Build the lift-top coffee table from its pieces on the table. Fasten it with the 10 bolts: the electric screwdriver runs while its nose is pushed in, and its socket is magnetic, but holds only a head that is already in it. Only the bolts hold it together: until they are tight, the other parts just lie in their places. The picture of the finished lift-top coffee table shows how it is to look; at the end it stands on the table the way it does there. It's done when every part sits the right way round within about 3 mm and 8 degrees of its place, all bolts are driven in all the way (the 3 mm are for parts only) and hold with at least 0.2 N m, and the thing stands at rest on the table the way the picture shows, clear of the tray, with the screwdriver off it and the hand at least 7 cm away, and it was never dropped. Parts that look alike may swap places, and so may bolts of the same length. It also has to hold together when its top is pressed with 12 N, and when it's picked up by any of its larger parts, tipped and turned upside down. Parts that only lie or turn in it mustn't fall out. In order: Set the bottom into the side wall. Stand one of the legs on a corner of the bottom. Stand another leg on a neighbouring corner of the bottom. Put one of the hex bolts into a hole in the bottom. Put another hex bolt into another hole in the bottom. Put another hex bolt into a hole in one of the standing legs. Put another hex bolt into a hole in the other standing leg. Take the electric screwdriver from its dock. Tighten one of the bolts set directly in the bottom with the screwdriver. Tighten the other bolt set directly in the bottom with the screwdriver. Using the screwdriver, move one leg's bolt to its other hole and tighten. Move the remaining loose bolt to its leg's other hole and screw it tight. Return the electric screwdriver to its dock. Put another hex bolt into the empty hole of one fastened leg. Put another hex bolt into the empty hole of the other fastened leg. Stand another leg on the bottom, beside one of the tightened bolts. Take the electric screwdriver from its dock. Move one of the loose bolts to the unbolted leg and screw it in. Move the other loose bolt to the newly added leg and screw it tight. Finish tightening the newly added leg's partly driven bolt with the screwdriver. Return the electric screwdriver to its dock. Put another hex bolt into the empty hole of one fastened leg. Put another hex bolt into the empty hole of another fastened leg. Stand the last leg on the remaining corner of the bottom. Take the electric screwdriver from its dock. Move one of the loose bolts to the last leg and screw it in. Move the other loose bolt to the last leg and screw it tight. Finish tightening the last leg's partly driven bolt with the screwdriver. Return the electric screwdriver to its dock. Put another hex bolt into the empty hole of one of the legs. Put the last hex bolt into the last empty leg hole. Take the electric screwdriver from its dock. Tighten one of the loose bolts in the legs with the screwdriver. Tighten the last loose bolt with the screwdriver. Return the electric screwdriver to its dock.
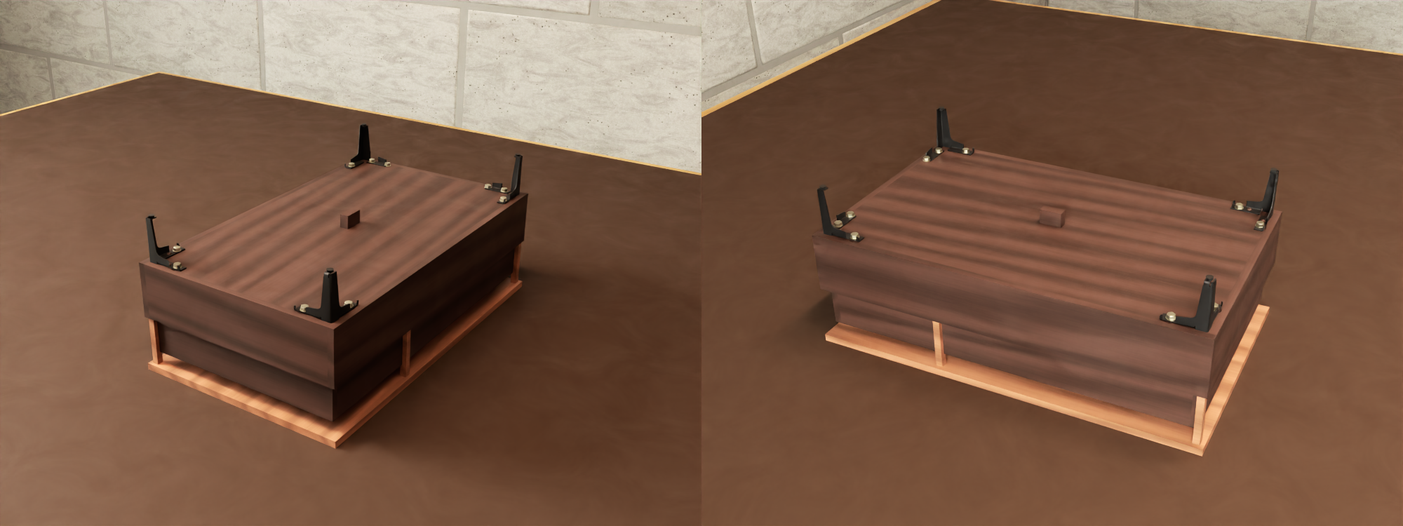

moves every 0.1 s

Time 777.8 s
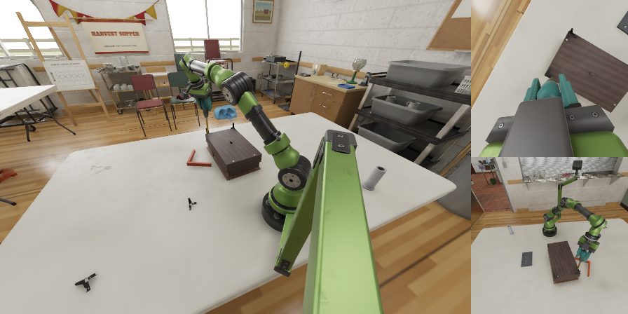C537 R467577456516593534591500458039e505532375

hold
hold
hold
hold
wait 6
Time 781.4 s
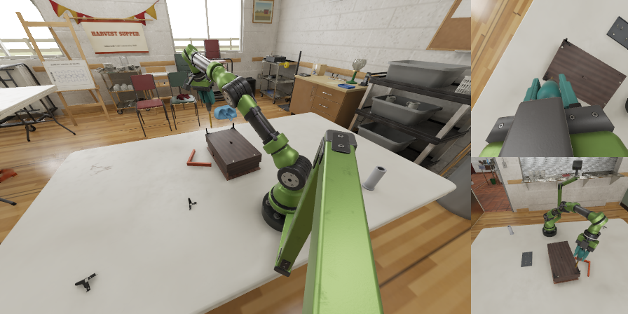C537 R471570461518593532591496458039e505536382

R504512508503499503500
hold
hold
R500499500
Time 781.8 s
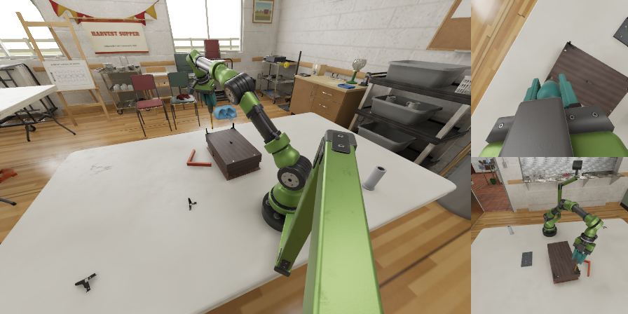C537 R472573463516593534591500459039e507533380

hold
hold
hold
hold
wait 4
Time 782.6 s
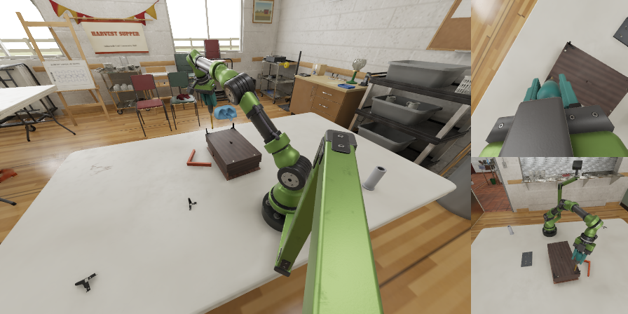C537 R472573463516593534591500459039e507534380

hold
hold
hold
hold
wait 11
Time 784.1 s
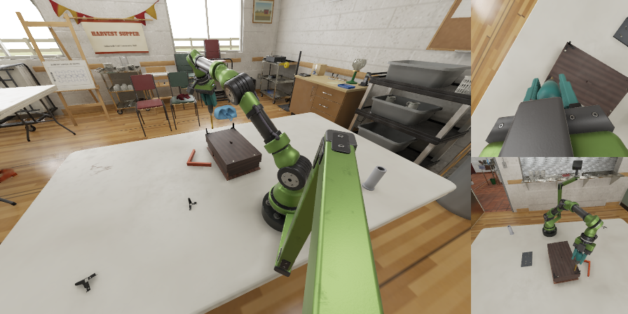C537 R472573463516593534591500459039e507534380

hold
hold
hold
hold
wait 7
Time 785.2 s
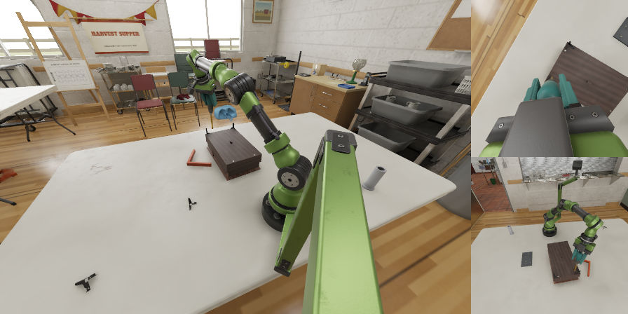C537 R472573463516593534591500459039e507534380

hold
hold
hold
hold
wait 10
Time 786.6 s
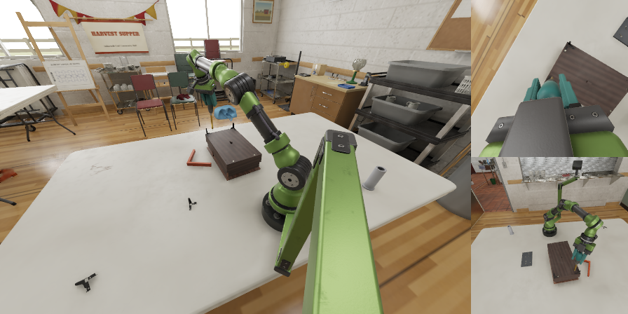C537 R472573463516593534591500459039e507534380

hold
hold
hold
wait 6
R499500500
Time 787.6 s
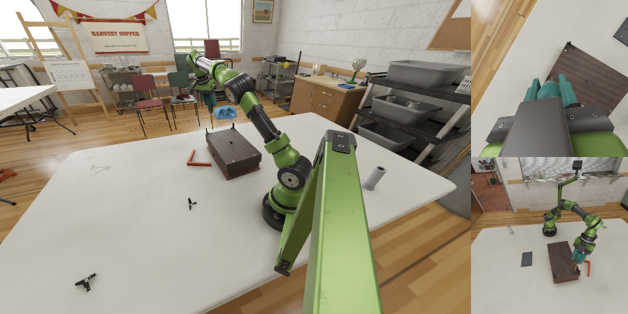C537 R472573463516593534591500459039e507534380

R495503501
R492506502
R493509502
R496509501
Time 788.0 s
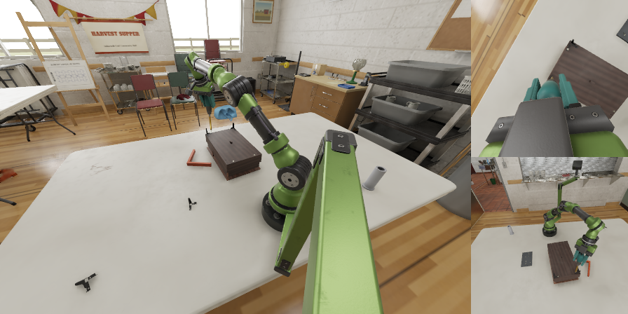C537 R470575463516593534591500459039e505536382

R498506500
hold
R500499500
hold
hold
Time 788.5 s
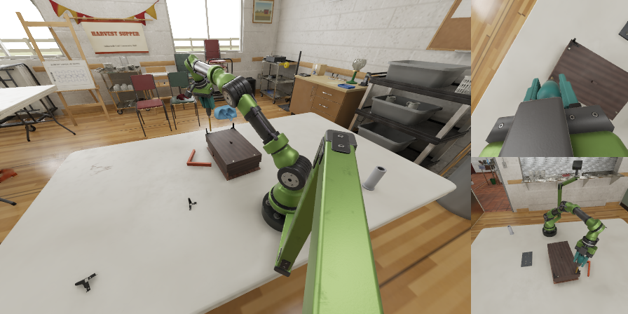C537 R469577464516593534591500459039e505536382

hold
hold
hold
hold
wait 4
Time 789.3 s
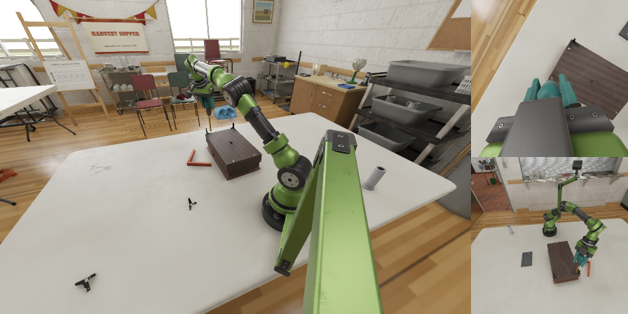C537 R469577464516593534591500459039e505536382

hold
hold
hold
hold
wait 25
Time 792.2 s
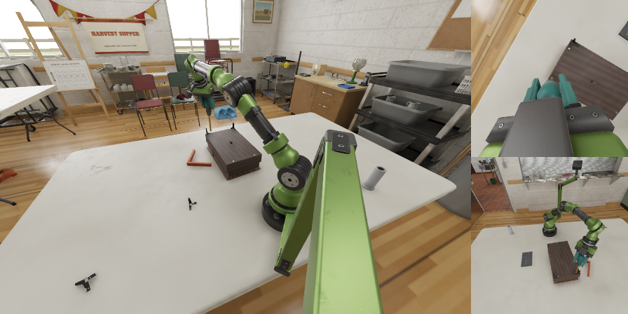C537 R469577464516593534591500459039e505536382

hold
hold
hold
hold
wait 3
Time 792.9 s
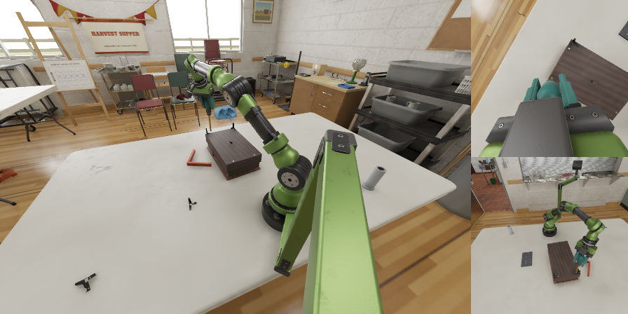C537 R469577464516593534591500459039e505536382

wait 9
R500500500
hold
R499500500
R499500500
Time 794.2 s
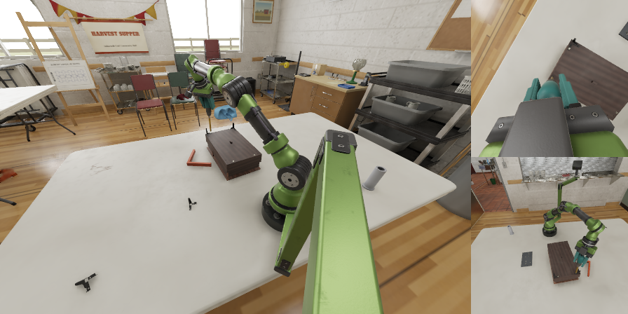C537 R469578464516593534591500459039e505536382

R500500500
hold
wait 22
R500499499
hold
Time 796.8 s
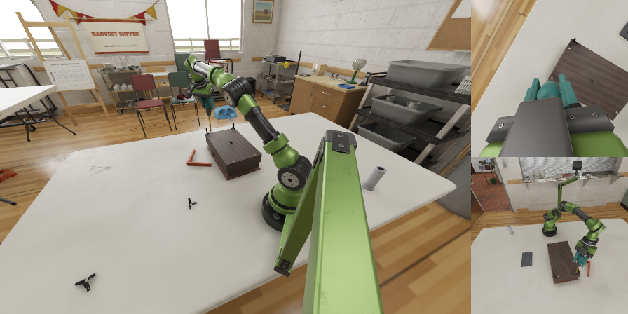C537 R469578464516593534591500459039e505536382

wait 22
R500500500
R500501500
R500502500
R500502500
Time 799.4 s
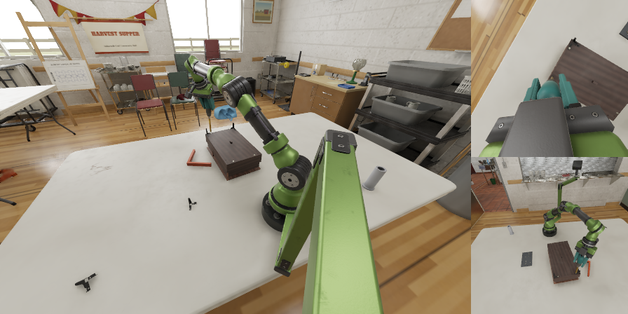C537 R469579464516593534591500459039e505536381

R500501500
R500501500
R500501500
hold
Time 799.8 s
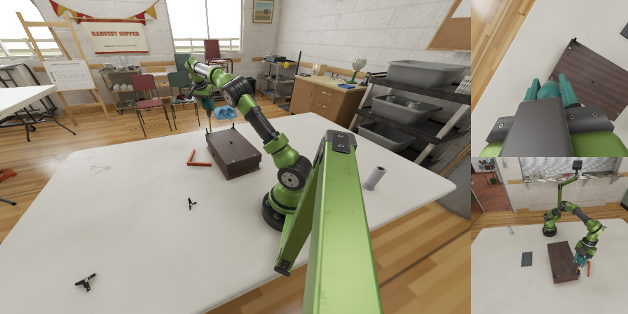C537 R469579464516593534591500459039e505536381

hold
R500500500
R500501500
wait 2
R500501499
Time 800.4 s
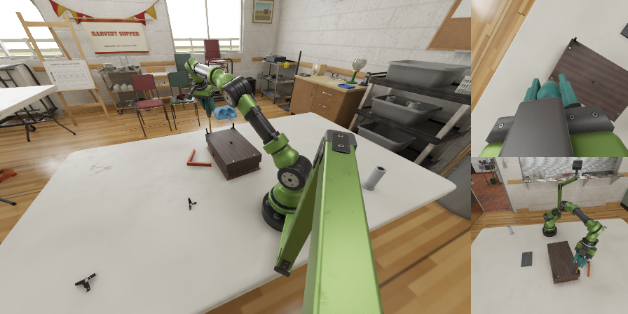C537 R469580464516593534591500459039e505536381

hold
R500500500
hold
R500501500
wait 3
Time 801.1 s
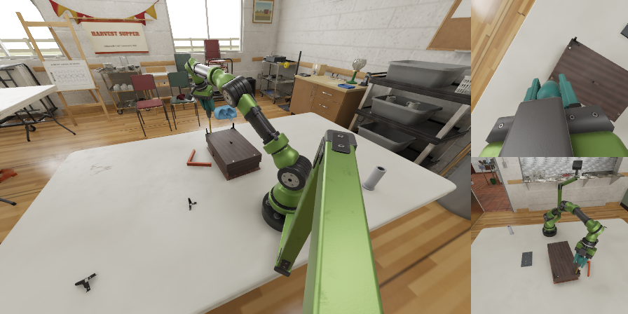C537 R469580464516593534591500459039e505536381

hold
hold
hold
hold
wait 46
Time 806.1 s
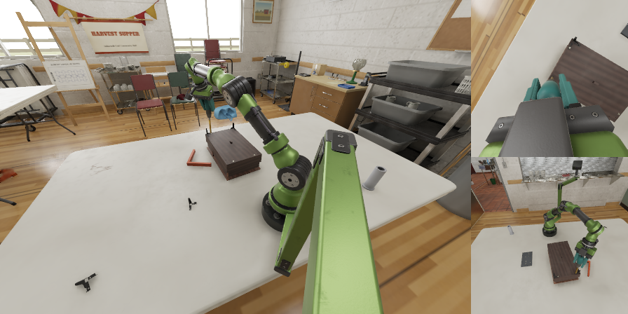C537 R469580464516593534591500459039e505536381

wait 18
R500502500
R500503500
hold
R500503500
hold
R500504500
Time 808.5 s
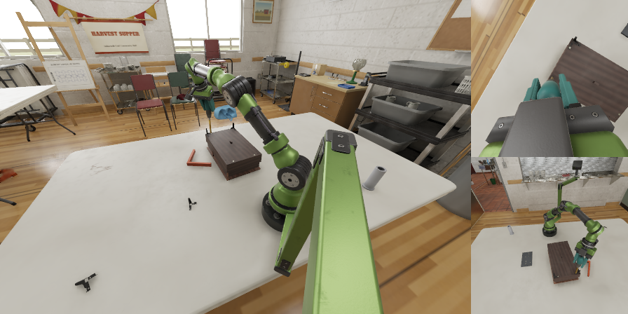C537 R469581464516593534591500459039e505536381

hold
hold
hold
R500504500
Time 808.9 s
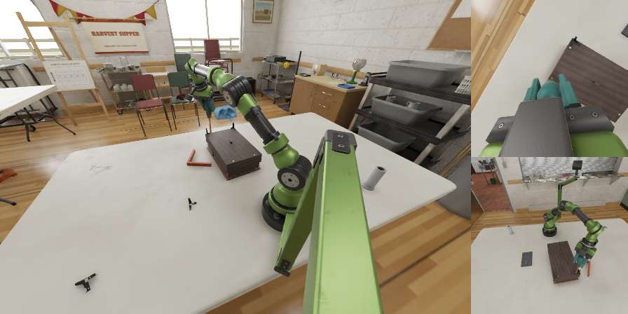C537 R469581464516593534591500459039e505535381

hold
R500504500
R500505500
hold
